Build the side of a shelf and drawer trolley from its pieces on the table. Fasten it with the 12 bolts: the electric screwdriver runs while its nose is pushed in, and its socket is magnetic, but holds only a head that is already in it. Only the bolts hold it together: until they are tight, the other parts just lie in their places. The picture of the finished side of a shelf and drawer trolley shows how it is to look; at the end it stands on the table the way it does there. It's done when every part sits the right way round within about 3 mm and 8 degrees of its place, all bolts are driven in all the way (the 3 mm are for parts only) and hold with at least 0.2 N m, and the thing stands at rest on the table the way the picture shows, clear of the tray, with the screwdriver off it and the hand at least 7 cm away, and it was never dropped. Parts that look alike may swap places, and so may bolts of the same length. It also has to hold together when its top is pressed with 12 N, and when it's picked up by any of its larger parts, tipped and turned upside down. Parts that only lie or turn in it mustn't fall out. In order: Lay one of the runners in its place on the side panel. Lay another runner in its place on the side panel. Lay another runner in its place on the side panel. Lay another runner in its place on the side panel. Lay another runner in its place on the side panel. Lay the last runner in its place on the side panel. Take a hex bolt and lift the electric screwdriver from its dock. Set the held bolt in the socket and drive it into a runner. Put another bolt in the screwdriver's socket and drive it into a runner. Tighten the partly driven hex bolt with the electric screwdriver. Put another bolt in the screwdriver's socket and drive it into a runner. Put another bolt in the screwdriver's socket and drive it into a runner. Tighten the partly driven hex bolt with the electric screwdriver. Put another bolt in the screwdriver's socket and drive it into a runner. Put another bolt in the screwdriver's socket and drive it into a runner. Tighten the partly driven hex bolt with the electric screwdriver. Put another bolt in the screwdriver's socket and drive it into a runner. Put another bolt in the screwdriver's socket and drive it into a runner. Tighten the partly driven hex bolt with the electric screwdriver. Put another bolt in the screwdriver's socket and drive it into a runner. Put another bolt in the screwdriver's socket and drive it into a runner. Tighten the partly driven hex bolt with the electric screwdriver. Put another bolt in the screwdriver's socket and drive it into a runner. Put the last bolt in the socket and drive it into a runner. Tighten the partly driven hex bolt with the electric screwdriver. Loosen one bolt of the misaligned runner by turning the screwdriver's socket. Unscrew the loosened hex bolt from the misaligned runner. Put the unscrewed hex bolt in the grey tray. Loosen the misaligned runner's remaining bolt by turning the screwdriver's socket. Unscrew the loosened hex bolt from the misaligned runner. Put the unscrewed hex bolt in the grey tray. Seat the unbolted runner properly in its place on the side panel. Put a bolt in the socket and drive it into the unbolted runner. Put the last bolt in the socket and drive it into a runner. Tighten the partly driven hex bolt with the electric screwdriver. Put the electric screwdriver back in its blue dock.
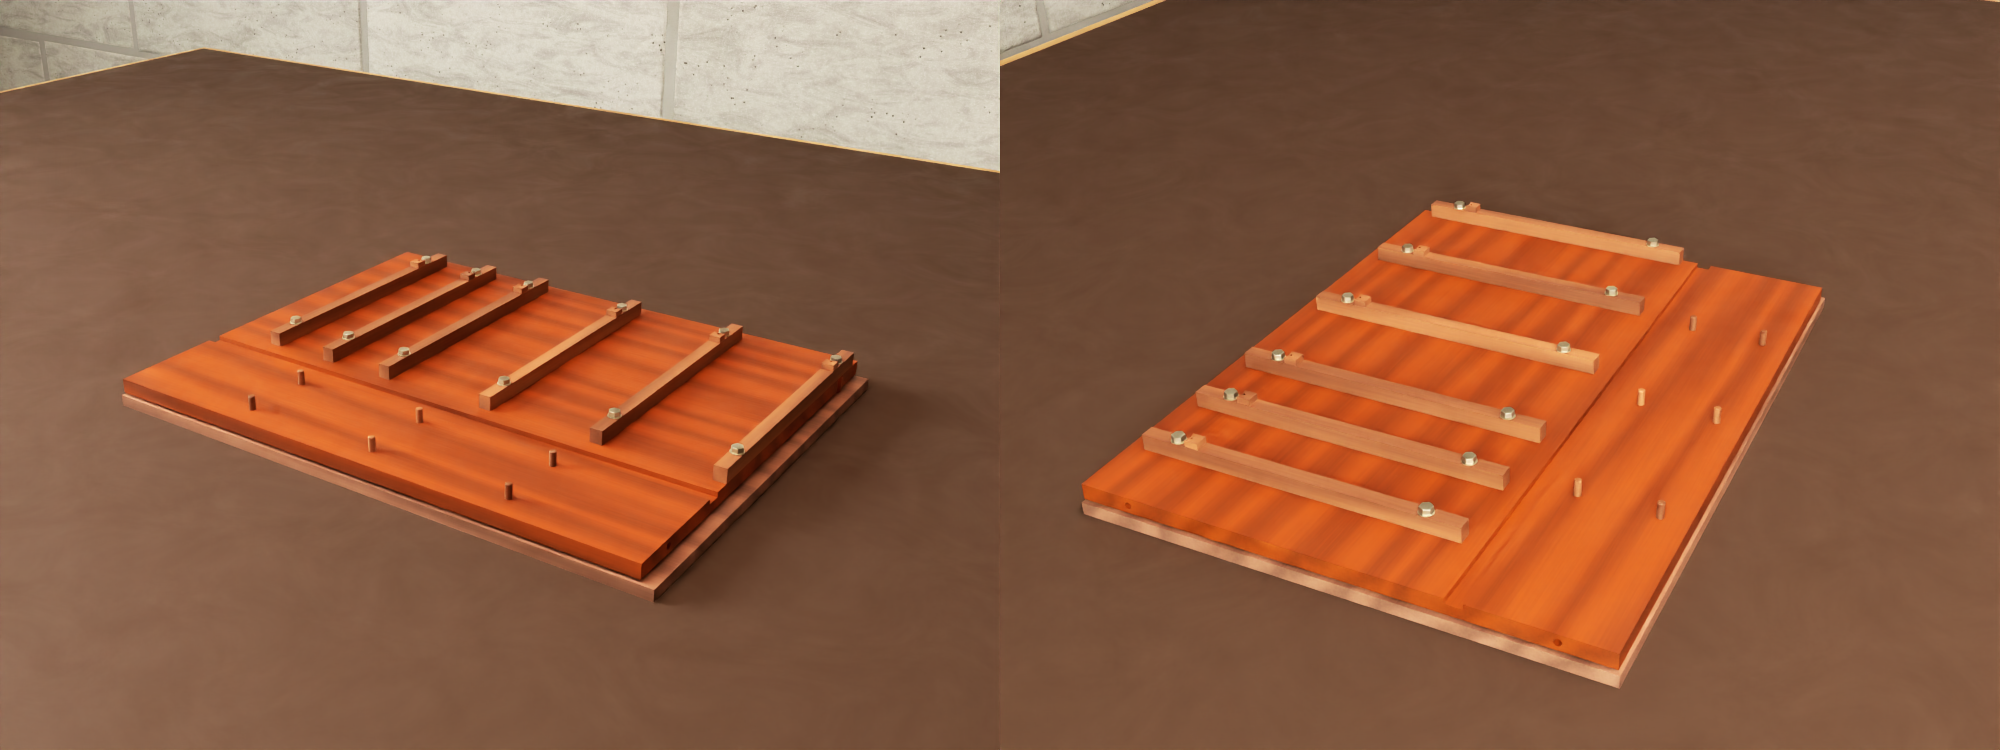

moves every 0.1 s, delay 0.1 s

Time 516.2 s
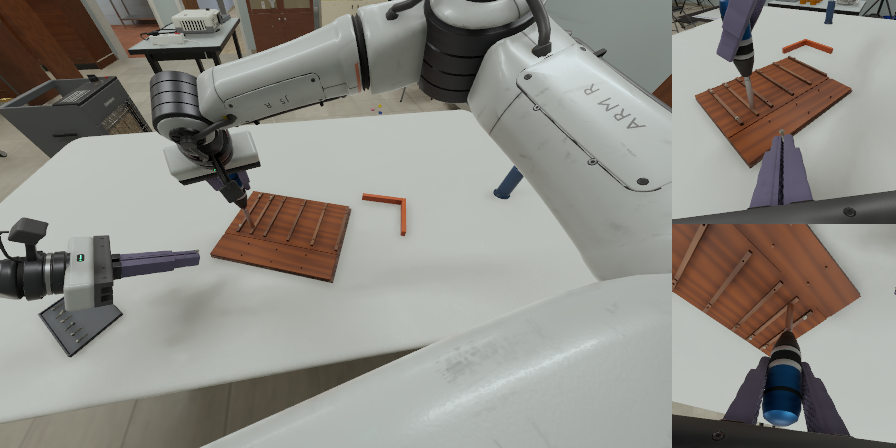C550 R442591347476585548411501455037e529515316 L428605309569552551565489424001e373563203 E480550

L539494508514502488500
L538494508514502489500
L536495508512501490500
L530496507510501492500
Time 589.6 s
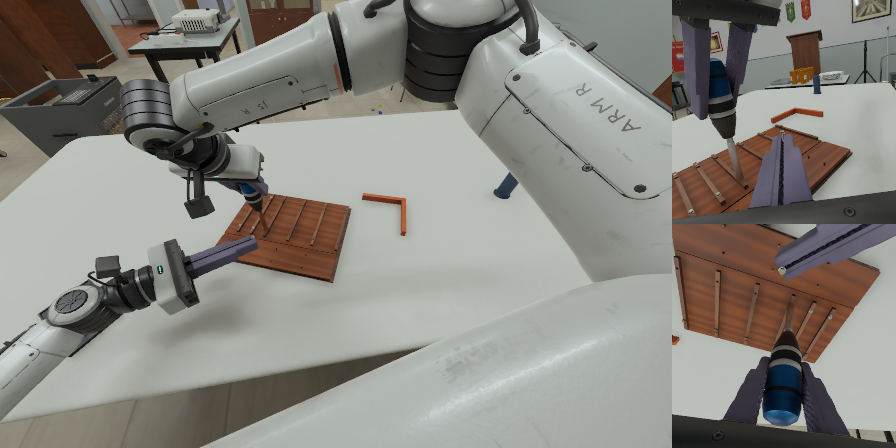C550 R453591344501584554400500500037e524514313 L455602316580512559560500420001e384585206 E480550

R500503500
R500500500
R500498500
R500499500
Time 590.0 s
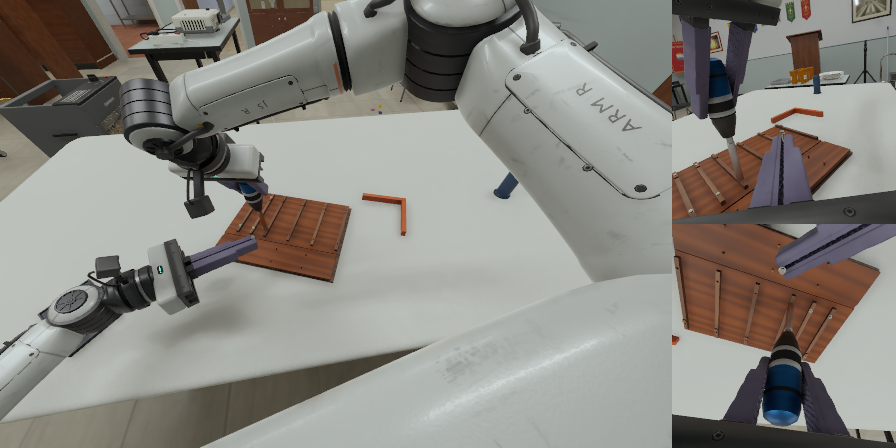C550 R453591344501584554400500500037e524514313 L455602316580512559560500420001e384585205 E480550

hold
hold
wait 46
R500500499501500500500
R501500494506500501500
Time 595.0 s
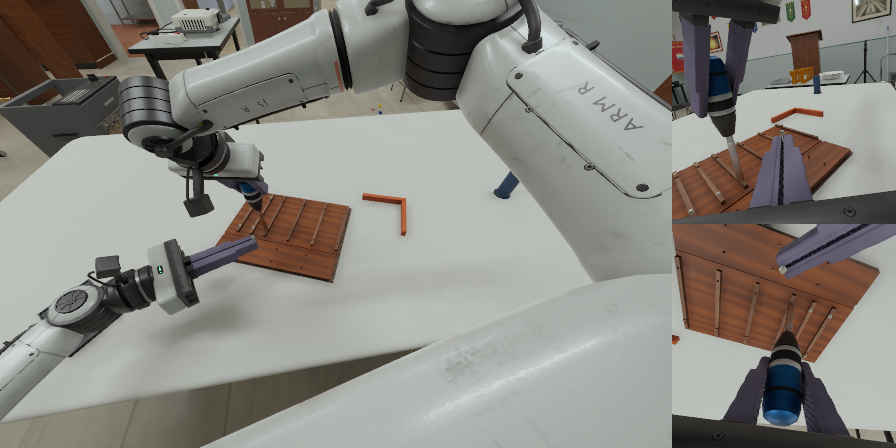C550 R454591344500584554400500500037e524514313 L455602316580512559560500420001e384585205 E480550

R501501489510500501500
R502501486513500502500
R502501485515500502500
R502501486515500502500
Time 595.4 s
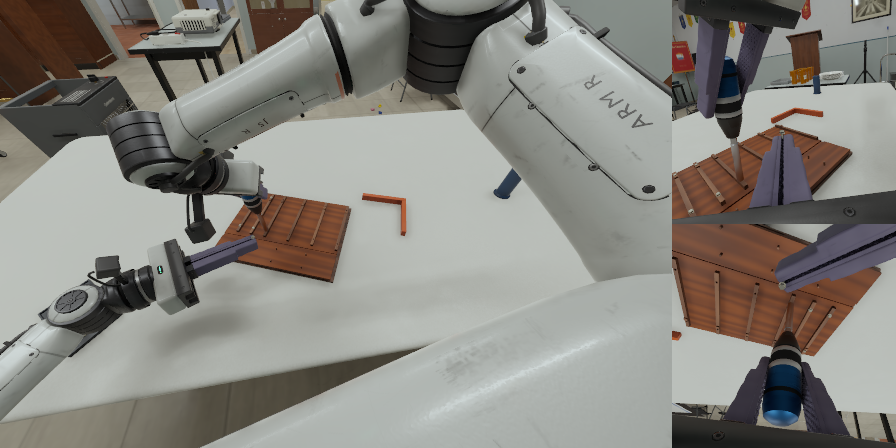C550 R454591340499576565400498500037e523511311 L455602316580512559560500420001e384585205 E480550

R502501487514500502500
R501501489512500502500
R501499492509500501500
R500493497505501501500
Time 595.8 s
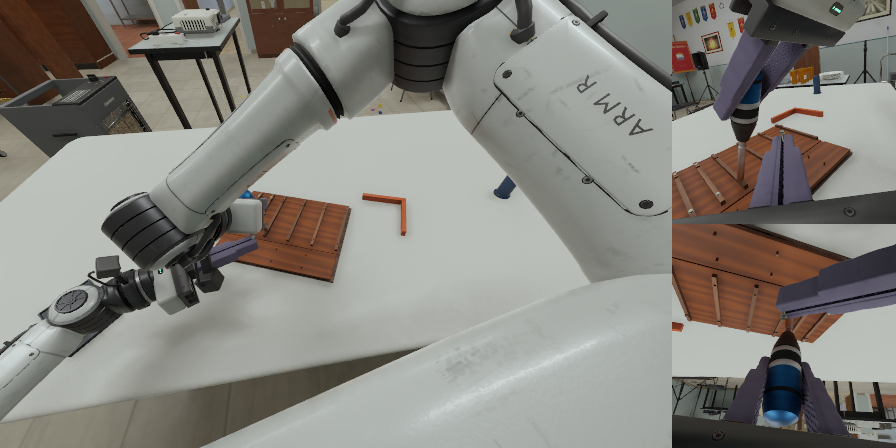C550 R455591334496561579400494499037e516510306 L455602316580512559560500420001e384585205 E480550

R500484500
R500475501
R500469499499500500500
R500462496496500499500
